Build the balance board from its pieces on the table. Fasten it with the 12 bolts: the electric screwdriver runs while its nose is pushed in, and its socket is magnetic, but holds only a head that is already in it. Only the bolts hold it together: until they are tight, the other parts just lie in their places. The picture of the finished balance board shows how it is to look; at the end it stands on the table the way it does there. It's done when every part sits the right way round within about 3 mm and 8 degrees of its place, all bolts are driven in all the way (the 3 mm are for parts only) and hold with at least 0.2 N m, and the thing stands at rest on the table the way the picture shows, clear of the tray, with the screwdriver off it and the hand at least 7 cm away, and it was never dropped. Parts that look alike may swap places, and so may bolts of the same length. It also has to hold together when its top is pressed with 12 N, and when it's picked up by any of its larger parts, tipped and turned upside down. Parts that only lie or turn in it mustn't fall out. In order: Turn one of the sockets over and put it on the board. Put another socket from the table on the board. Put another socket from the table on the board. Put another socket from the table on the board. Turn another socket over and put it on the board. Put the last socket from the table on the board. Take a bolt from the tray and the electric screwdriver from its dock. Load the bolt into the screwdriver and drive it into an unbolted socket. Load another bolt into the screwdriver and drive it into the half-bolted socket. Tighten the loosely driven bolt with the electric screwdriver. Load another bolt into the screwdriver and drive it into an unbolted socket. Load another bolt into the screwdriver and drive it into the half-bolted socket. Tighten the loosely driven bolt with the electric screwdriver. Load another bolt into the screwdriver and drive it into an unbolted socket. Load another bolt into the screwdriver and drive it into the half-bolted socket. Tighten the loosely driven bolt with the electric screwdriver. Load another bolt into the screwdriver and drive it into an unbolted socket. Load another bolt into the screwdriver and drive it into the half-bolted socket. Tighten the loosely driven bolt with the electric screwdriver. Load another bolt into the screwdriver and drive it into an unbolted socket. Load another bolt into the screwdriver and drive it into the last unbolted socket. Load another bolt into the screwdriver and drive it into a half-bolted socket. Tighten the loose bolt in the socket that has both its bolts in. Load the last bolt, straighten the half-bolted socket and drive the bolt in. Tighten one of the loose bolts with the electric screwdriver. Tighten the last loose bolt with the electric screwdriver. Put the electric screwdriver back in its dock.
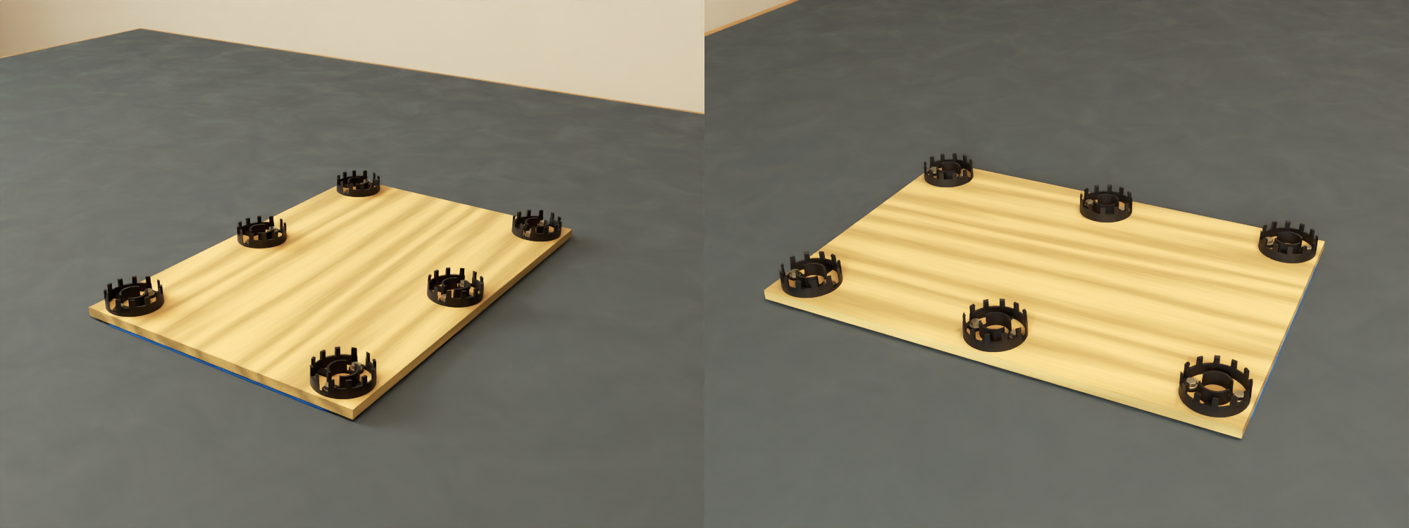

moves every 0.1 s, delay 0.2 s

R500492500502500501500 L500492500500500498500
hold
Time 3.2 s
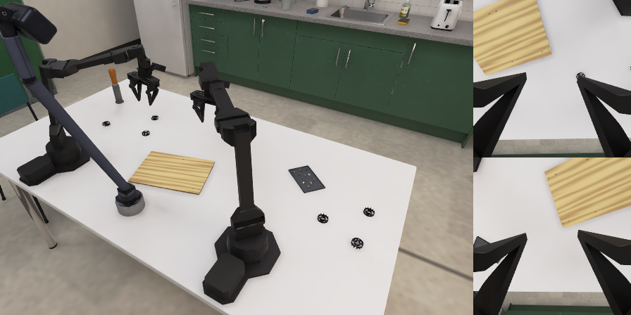C538 R477655499501600498414501551066 L410655537498600500415498552066

hold
R500492500
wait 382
R502492500
R508492502503500501500
R516493504
R527496508503498501500
R538499511503497501500
R550502513504496501500
R559504513504496500500
R566504511504495500500
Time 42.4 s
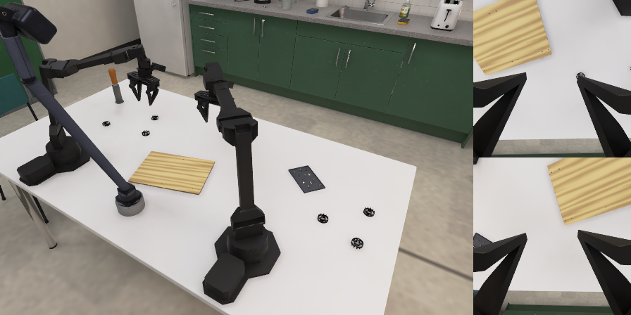C538 R484657502500600498412501548066 L410655537498600500415498552066

R570502508504495500500
R571501504504494500500
R571501501505494500497
R571501499505494500500
R571502496505494499500
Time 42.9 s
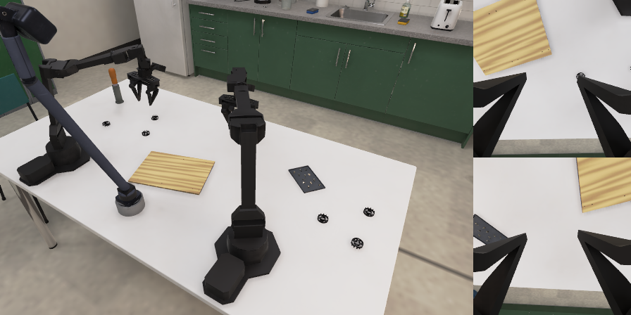C538 R506662506500600498409501541066 L410655537498600500415498552066

R571503491504494499500
R570504485504494499500
R569505480504494498500
R568505476504494498500
R566505474504494498500
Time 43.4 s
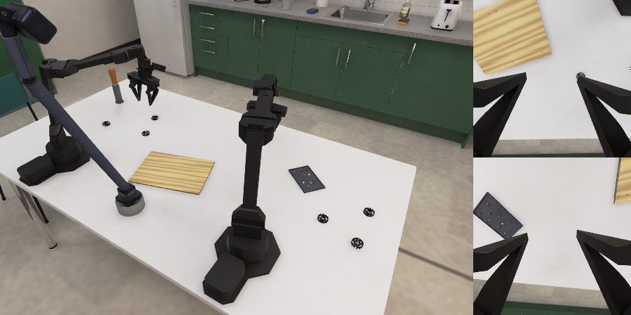C538 R534668504500600500405500532063 L410655537498600500415498552066

R564505471503494498500
R562505467503494498500
R559505464503494497497
R557505460503494497507
R555506458503493497500
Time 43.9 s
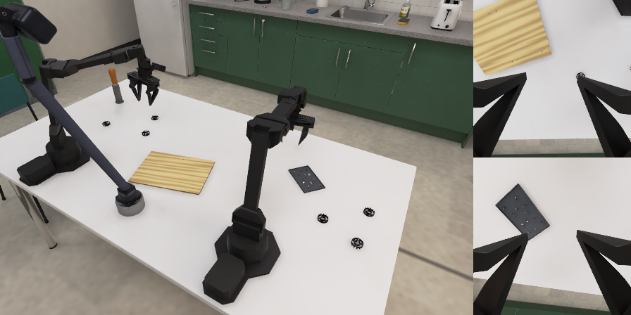C538 R559675494501600500403501522063 L410655537498600500415498552066

R555505455503493497500
R555505453503494497500
R553505449503494497500
R551505445502494496500
R545506442502494496503
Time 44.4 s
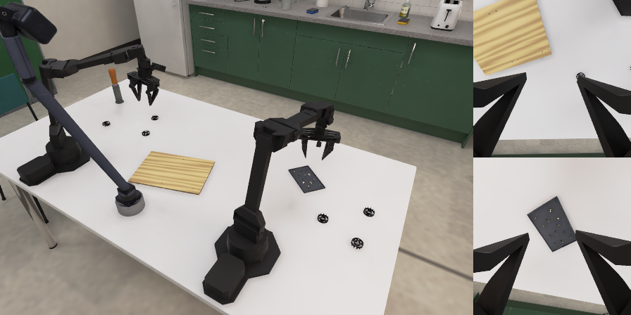C538 R581682478502600501401502512060 L410655537498600500415498552066

R540505441501494496500
R535504439501493496495
R531504437501493496500
R527505435501493496500
R524506433500494496500
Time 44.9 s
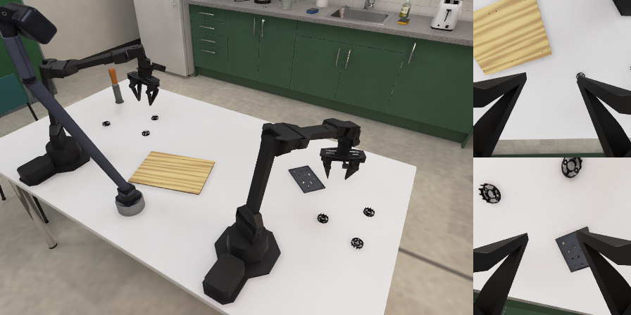C538 R598688456503600501400503502059 L410655537498600500415498552066

R521506432500494496500
R518507433500494496500
R513509435500494497503
R508512440500494497500
R504517448500495498496
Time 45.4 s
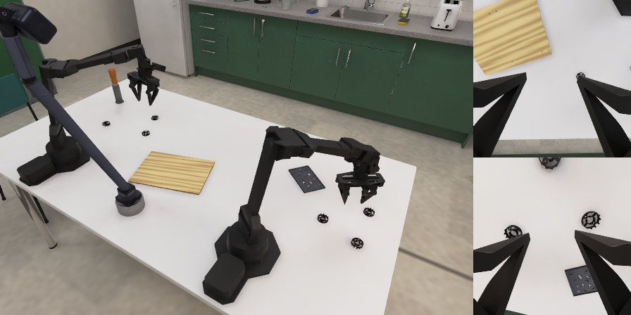C538 R607695430504600500400504491058 L410655537498600500415498552066

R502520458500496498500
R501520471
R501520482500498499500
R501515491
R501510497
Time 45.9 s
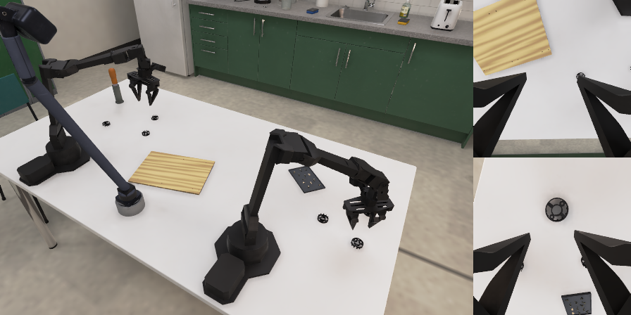C538 R608703410505600499401505484057 L410655537498600500415498552066

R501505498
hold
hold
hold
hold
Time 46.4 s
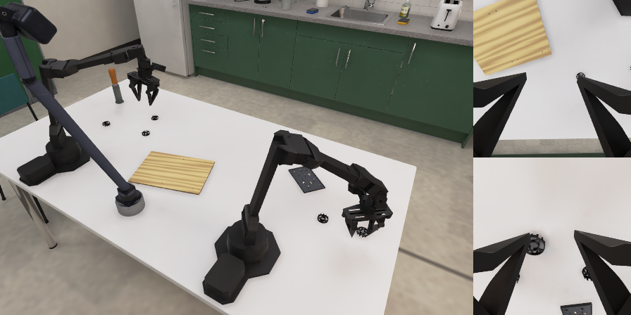C538 R608708408505600499402505483057 L410655537498600500415498552066

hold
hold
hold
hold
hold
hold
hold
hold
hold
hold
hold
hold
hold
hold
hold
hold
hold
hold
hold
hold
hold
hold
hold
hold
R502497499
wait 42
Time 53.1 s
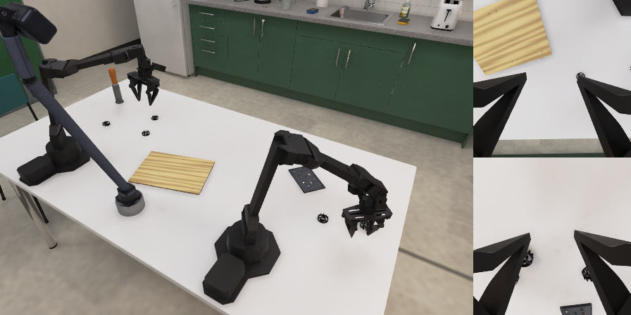C538 R608708408504600499402504483057 L410655537498600500415498552066

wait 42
R504493499500500498500
R505485499500500497500
R507477499500500496500
R508469499
R509460499
R507454499
R506452498
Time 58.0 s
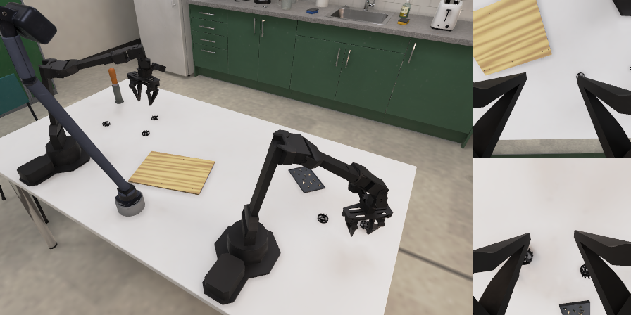C538 R608706408504600499402503483057 L410655537498600500415498552066

R506454498
R505459497
R505466498
R505472498
R505478498
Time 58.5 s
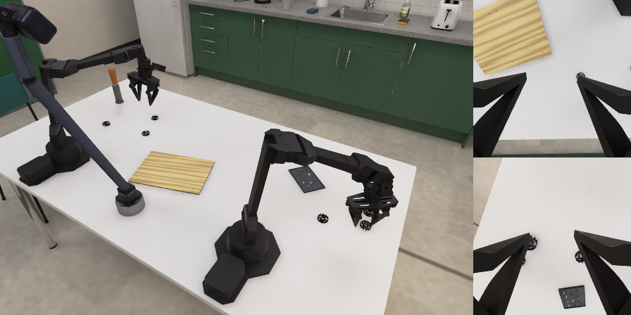C538 R608694408504600499402504483057 L410655537498600500415498552066

hold
hold
hold
hold
hold
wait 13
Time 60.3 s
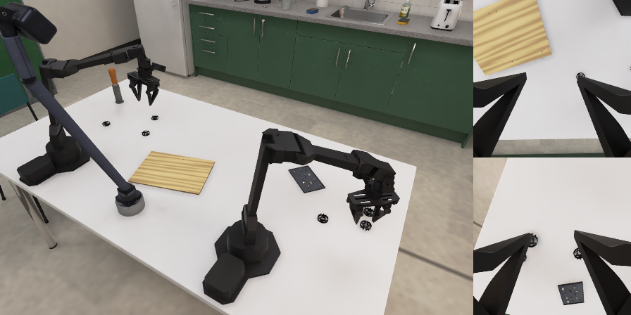C538 R607691408504600499402504483057 L410655537498600500415498552066

hold
hold
hold
hold
hold
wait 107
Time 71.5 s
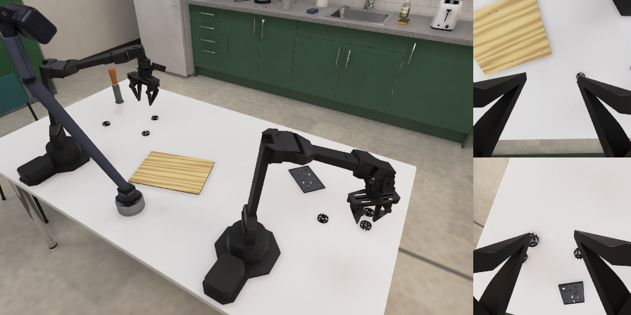C538 R608691408505600499402504483057 L410655537498600500415498552066

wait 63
R506492503500502497500
R509495507500503497500
R514498514501506497500
R519502521501508497500
R524504529502512497500
R528506536502515498500
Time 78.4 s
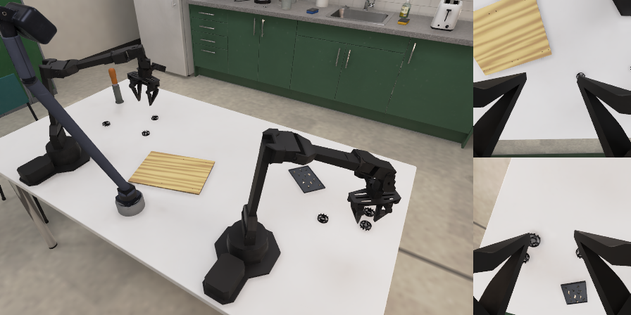C538 R609691409505600499401505486057 L410655537498600500415498552066

R529509540503516498500
R528513541503516498500
R524516537502514498500
R519517531502511497500
R513518522501508498500
